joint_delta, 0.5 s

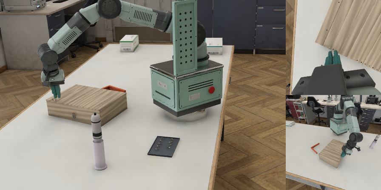R joints -64 63 7 66 -29 57 110, 302 505 125, 28 -16 -95, -43 -90 2, 6. Camera -1368 1002 772, 81 -46 -37, -51 -86 -5

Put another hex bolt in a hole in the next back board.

R493516490507494473517494
